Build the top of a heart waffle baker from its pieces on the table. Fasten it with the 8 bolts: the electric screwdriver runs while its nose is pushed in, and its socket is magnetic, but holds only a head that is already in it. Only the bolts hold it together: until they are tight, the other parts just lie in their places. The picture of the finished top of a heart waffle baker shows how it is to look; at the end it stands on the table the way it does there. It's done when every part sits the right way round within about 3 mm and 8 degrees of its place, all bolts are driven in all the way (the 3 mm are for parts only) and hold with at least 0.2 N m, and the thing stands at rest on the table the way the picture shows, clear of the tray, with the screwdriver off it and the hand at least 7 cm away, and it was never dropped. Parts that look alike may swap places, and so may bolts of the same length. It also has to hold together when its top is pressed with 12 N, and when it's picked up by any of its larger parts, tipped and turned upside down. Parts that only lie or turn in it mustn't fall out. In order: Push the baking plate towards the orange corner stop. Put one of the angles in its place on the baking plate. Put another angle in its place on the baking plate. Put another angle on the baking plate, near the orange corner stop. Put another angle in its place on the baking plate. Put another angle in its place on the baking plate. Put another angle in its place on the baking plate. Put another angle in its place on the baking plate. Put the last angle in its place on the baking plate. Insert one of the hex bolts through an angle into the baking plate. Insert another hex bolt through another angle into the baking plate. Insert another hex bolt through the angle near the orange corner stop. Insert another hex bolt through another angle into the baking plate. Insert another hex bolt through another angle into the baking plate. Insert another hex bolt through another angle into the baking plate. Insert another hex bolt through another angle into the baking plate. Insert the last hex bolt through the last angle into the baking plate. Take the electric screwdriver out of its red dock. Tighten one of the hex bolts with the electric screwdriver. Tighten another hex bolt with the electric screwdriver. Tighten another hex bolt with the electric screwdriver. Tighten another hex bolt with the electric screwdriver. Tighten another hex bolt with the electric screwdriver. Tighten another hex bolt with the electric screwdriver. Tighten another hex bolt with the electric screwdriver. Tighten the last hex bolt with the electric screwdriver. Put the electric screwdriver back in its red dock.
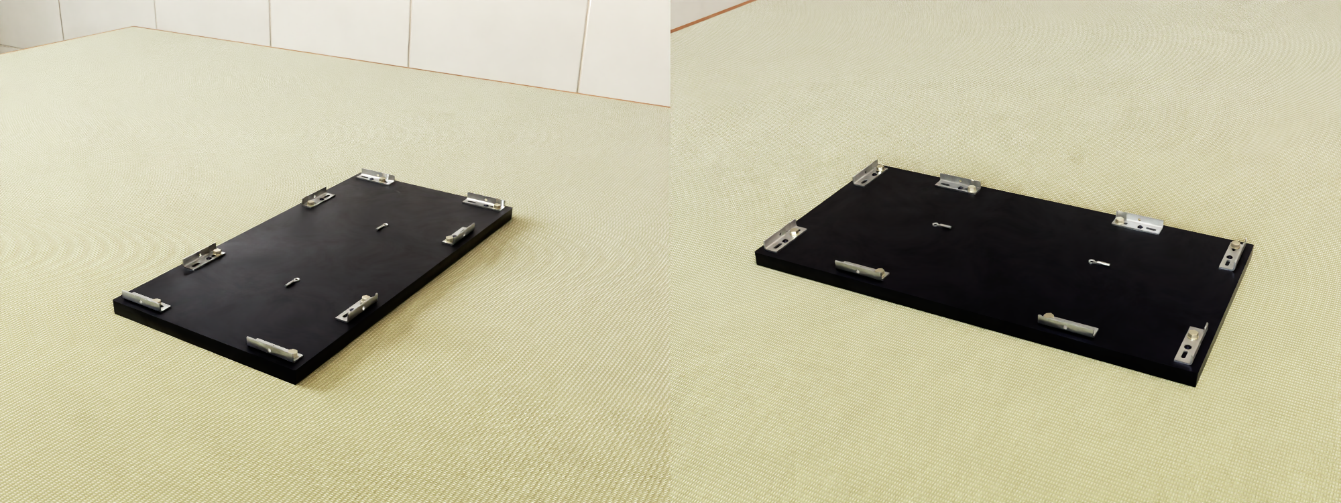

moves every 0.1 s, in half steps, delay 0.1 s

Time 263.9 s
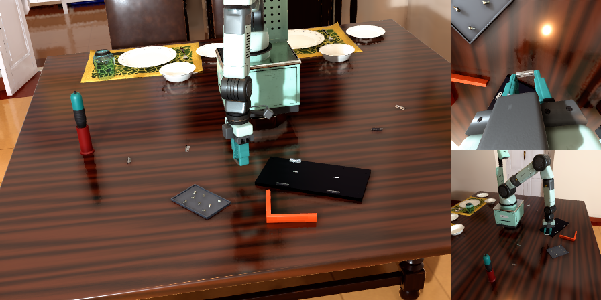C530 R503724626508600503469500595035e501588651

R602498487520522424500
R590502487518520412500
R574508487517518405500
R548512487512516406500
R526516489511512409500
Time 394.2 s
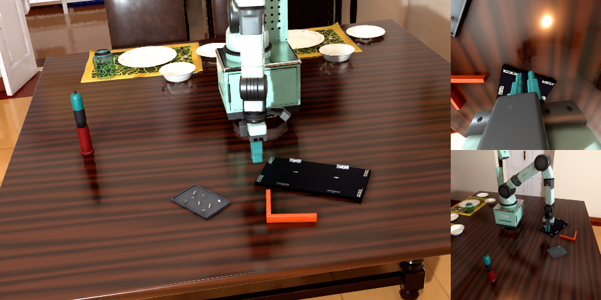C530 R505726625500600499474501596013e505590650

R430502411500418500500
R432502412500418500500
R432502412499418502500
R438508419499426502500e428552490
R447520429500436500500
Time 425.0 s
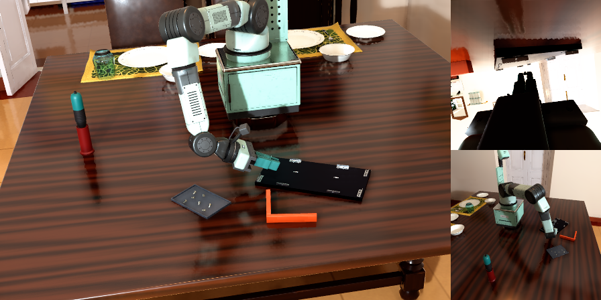C530 R523726622584554505495500600006e465618648

R460500499507546585500
R452500500510548582500
R461502501514536568500e604422503
R473502498515528558500e630448488
R478504495515522554500e662466483
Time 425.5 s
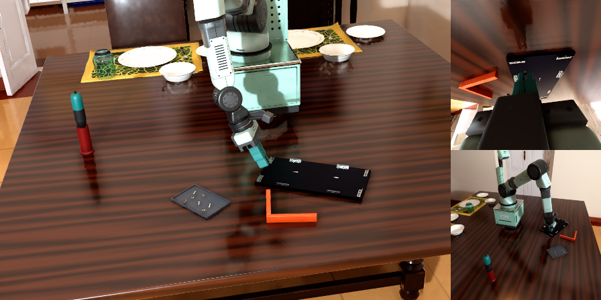C530 R513726622531595491530499595006e489593651

R487504495515514547500e685486486
R495504496517508544500e686508493
R500502496514504536500
R501502498508500523500
R501502498504498510500
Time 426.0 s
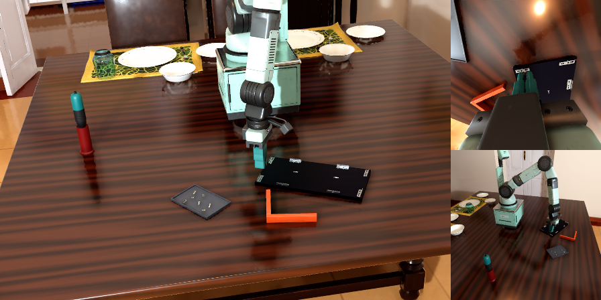C530 R511726621498600501538500593006e527593650

hold
R500502500
hold
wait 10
R503502499
R507504499500502500500
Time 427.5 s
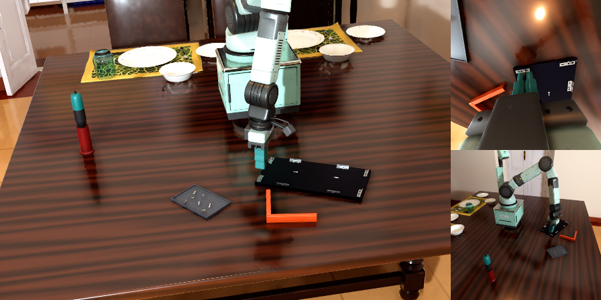C530 R511727621496600502537500593006e530594650

R510508496
R513514494
R510522496
R505526498
R503524499
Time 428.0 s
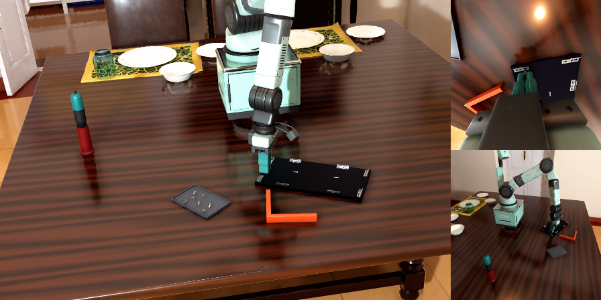C530 R514731620496600502538500593006e531598648

R503516499
R500510500
R498506499
R500504500
R500504500
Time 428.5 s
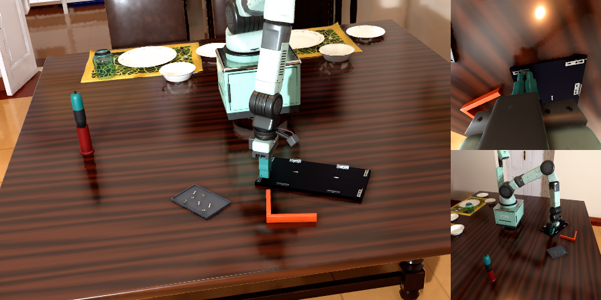C530 R514734620496600502538500592006e531600646

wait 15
R500502500
hold
hold
R499502502
hold
R497504503
hold
hold
R500504500
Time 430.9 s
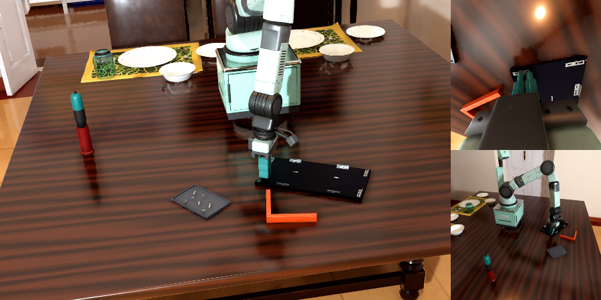C530 R514734620496600502538500593006e530600646

R500502500
hold
hold
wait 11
R502500501
R502502501
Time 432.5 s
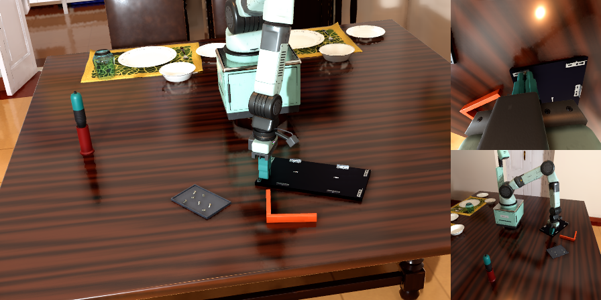C530 R514735620496600502538500593006e530600646

hold
hold
R502502501
R502504501
hold
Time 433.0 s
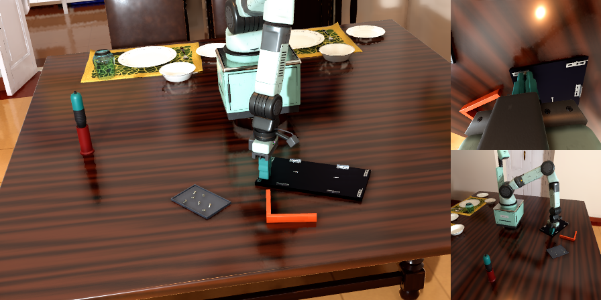C530 R514735620496600502538500593006e530600646

hold
R503504503
hold
R500504504
hold
R499504504
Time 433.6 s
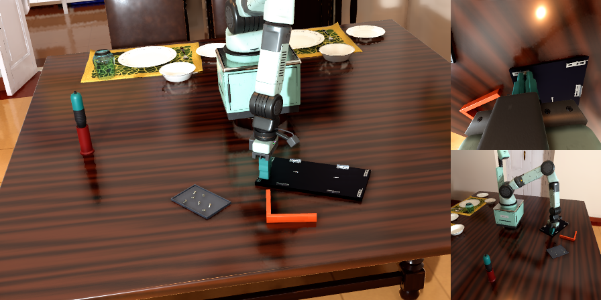C530 R514735620496600501538501593006e530600646

hold
R497504501
R500504500
R501504498
hold
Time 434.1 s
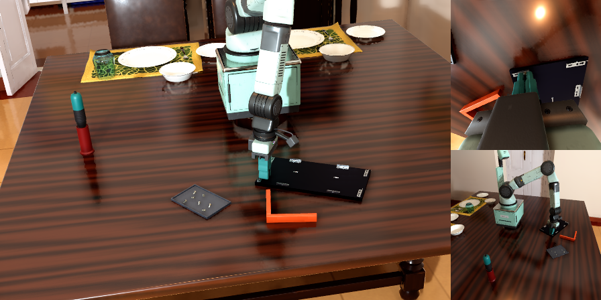C530 R514735620496600502538500593006e530600646

R503502499
hold
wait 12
R502502501
R500500500500500500514
R499500502500500500505
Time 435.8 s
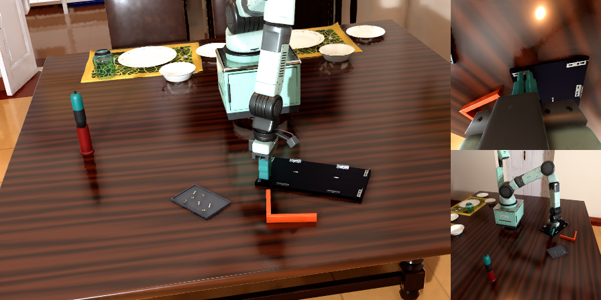C530 R514735620496600502538500593006e531601646

hold
hold
R501500498500500500509
hold
R500498500
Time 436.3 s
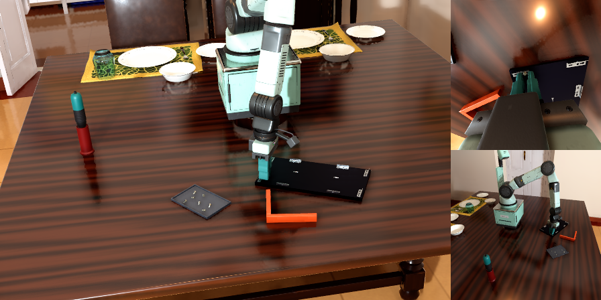C530 R514735620496600502538500593021e531601646

hold
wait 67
R500498500
R500492500
R496482499500504500492
R487468495498512499500
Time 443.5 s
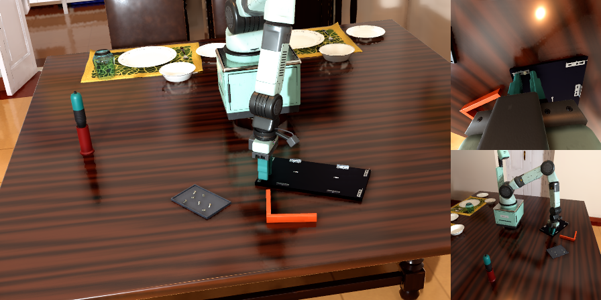C530 R514734620496600502538500592020e531599647

R475460488499524497500
R453472477501542498500
R434486467500560500500
R418496463498576499500
R411500458496584499500
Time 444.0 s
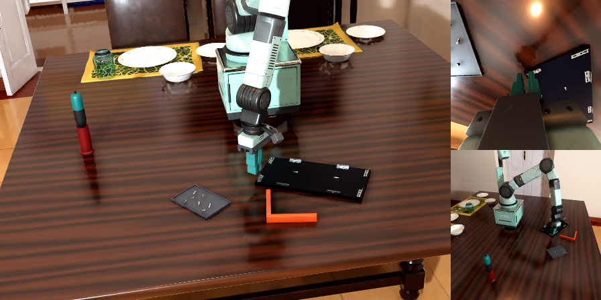C530 R502727614497600502569500572012e527599646

R406500455498588499500
R404500455498590499500
R410500457496586499500
R415504459496580500500
R430514465497570501500
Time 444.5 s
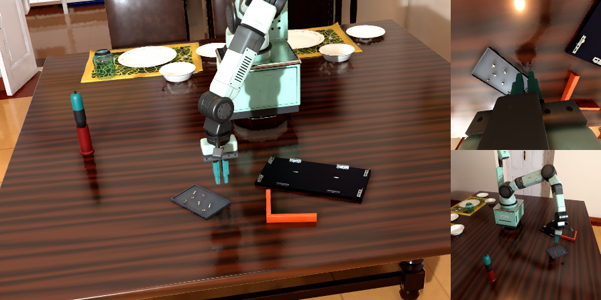C530 R477727603500600501600500500012e519610639

R448524475500554500500
R464530483500534500500
R482528491497516501500
R493520497497508501500
R498512499
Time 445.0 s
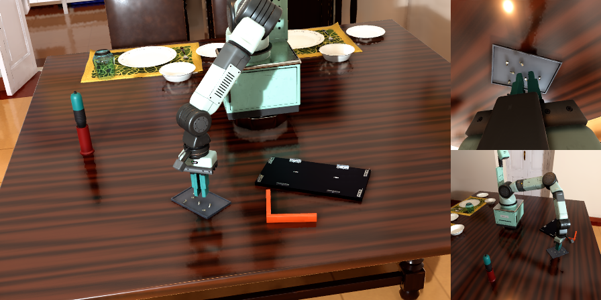C530 R467733598500600500594500465012e514620636

hold
hold
hold
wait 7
R500500500500498500500
R498500499500494500500
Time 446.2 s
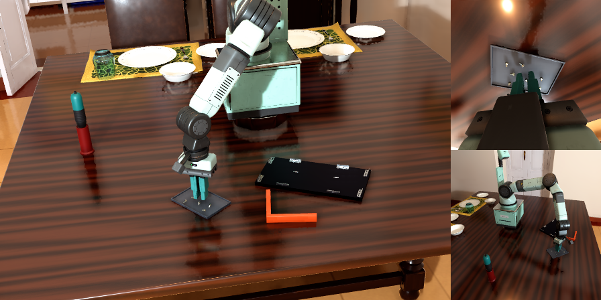C530 R467734598500600500593500464012e514620636

R497500497500488500500
R496502494500476500500
R495504496500472500500
R494508498500476500500
R498512499500484500500
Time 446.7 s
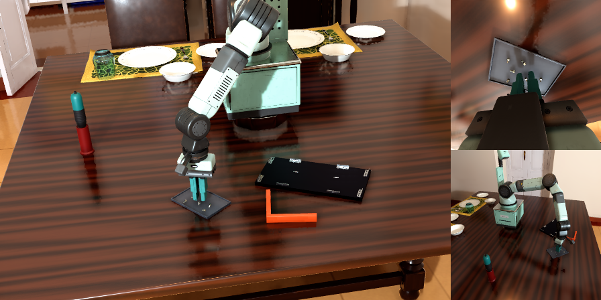C530 R466735597500600500598500481012e511621635

R501514498
R501512498
hold
R498502499
R498500499500500500488
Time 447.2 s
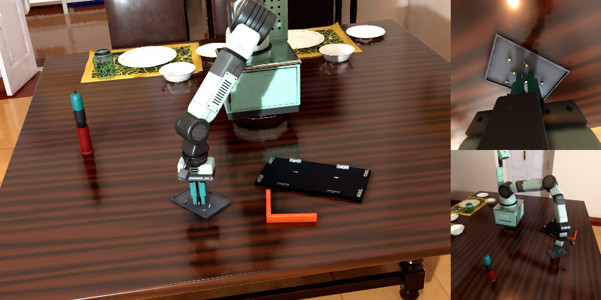C530 R466737596500600500599500486012e511622635

hold
hold
hold
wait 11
R502492501
R504482501500498500500
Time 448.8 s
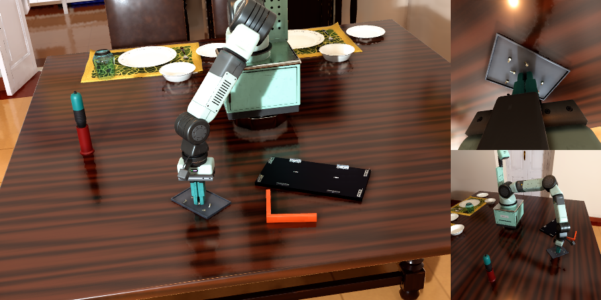C530 R466737596500600500599500486006e511622635

R514464503500488500500
R529452509500474500500
R557456519500454500500
R580472530502436501500
R601486539502420501500
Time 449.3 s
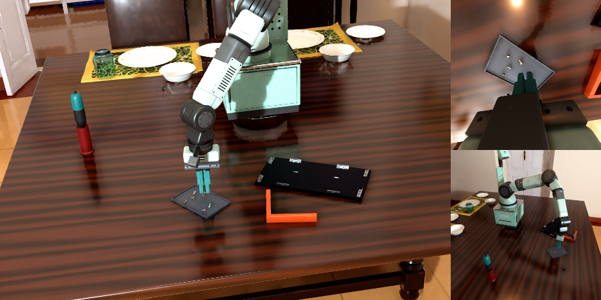C530 R475728599500600499599500512006e518609640

R607494545500410500500
R613500550500404500500
R612506549502406501500
R610512549503408499500
R600516547501414498500
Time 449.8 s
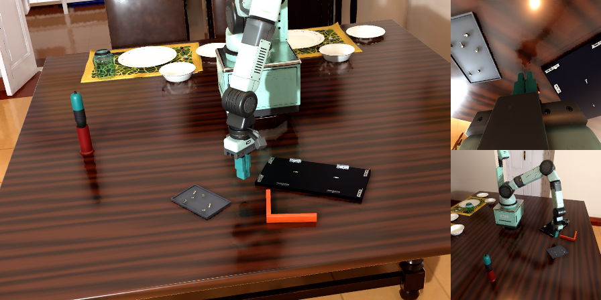C530 R504727612499600500558501581006e526597647

R586524543501424498500
R566530533500440500500
R543532522500462500500
R522524509500482500500
R509516504501494498500
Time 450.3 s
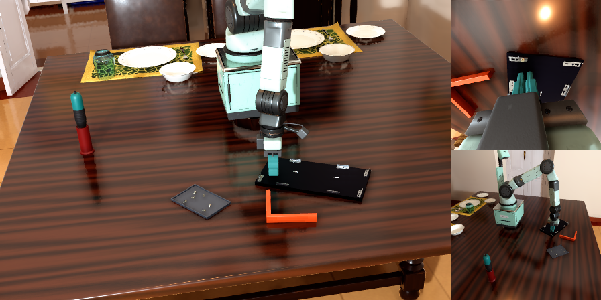C530 R521734621500600500507500600006e529599647

R504508501500498500518
R500502500500500500500
hold
hold
hold
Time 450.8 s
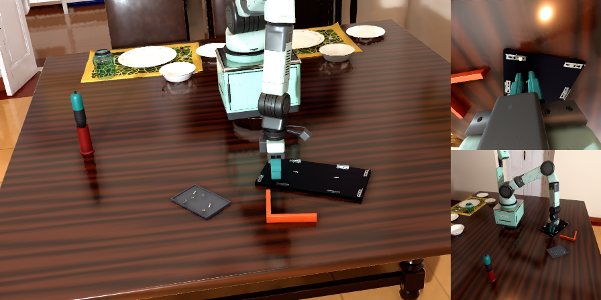C530 R522736621500600500506500600025e529600646

hold
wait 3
R500496500499500491500
R502494501499500482500
R503494499499500470500
R506496500498500458500
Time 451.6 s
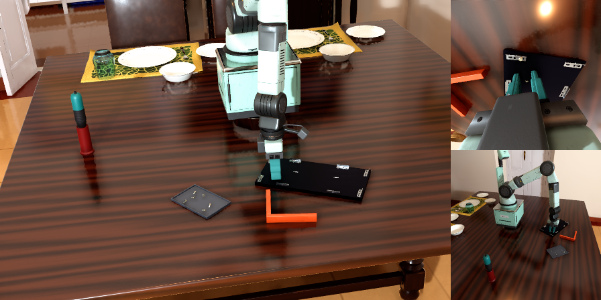C530 R523735621508600499505500600024e515598645

R504494500496500445500
R509492499497500438500e299552518
R507492499496500436500
R505492498497500434500
R503492499496502436500
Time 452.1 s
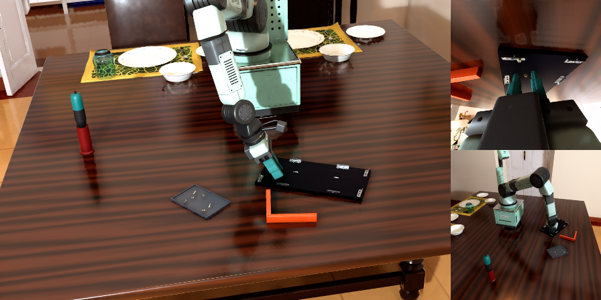C530 R524733621556583497505500600024e467612649

R503494499496502436500
R504494500496500436500
R504496501496500440500
R502500501497500454500
R502502501498500467500
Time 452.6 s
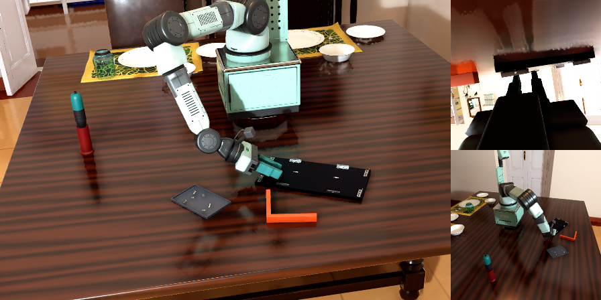C530 R525732621591541495506500600024e447639657

R502502501497500480500
R500502500
R498502499501500498500
R500502500
hold
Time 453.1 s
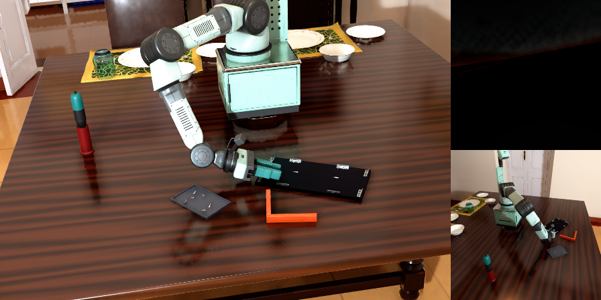C530 R525732621595529495505500600024e446645658

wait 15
R500500500500500500476
hold
hold
hold
hold
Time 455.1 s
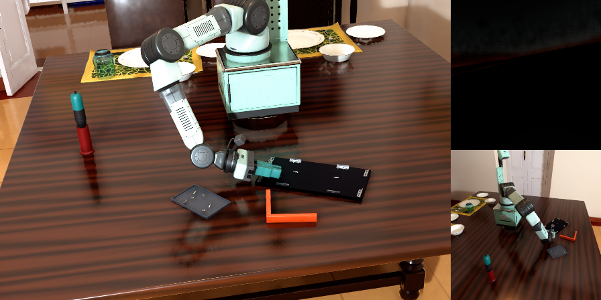C530 R525732621595529495505500600006e446645658

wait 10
R500494500
R500486500
R500472500501502509500
R501462498501502520500
R503470486502502538500
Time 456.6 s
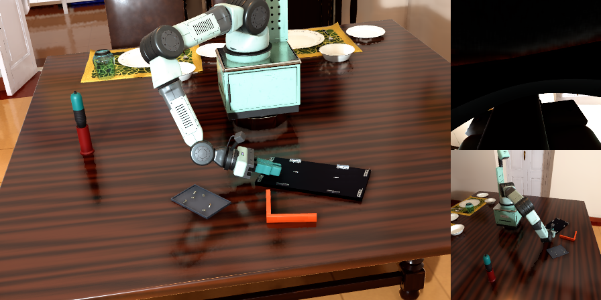C530 R525728621594534494506500600006e446636658

R509484478505506556500
R506494500508512572500
R495500539511516580500
R490504567515518581500
R489504580515520580500
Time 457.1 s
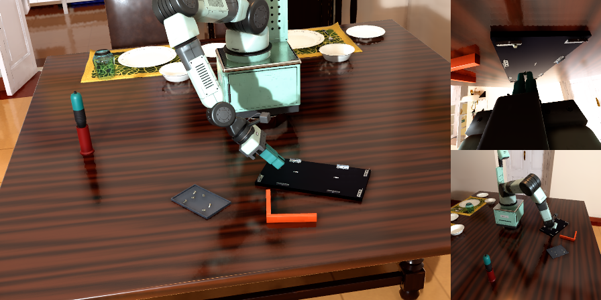C530 R525725623559580491516499599006e468602654

R490504574514518568500
R491504559513516553500
R493506545512512539500
R495506543512512535500
R496504542511512530500
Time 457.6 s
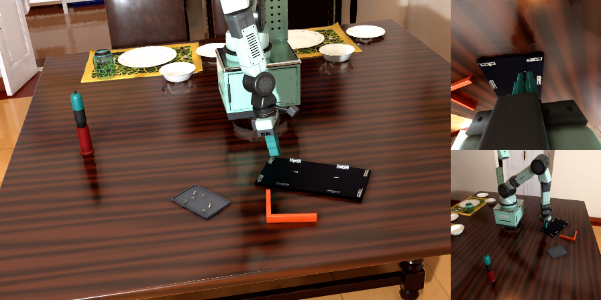C530 R523726640511599496530500595006e507588651

R496504542511510526500
R497502529506508517500
R498502516
hold
R501500503
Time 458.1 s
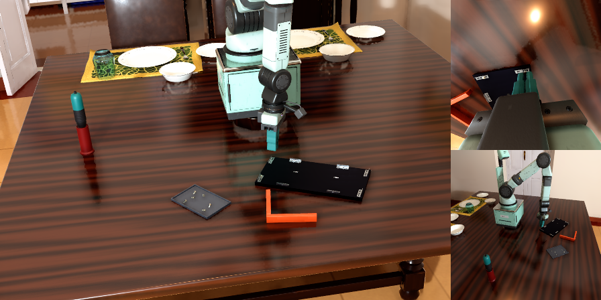C530 R522727647495600502537500593006e528587654

hold
hold
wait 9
R503502499
R508504497
R512512496
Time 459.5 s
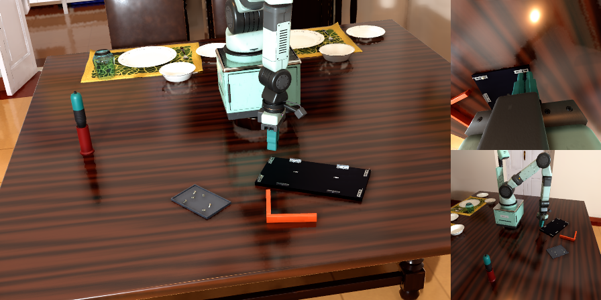C530 R522727647495600502537500593006e529587654

R512520496
R508526497e471524475
R505526498e457524472
R503518499e459520479
R500512500
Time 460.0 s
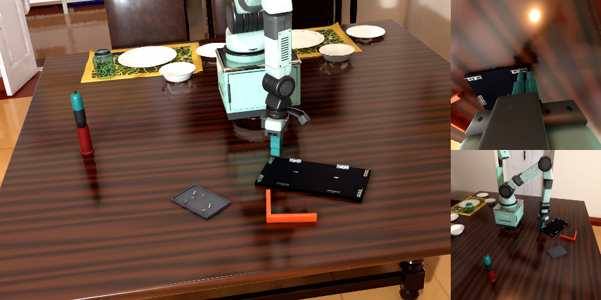C530 R525733647495600502537500593006e522593649

R500508500
hold
R500502500
R500502500
R500502500
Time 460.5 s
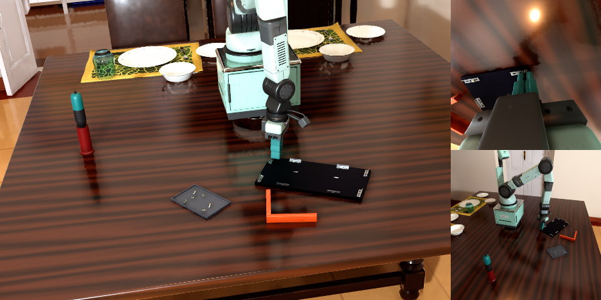C530 R525734647495600502537500593006e520594647

hold
hold
hold
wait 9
R500502500
hold
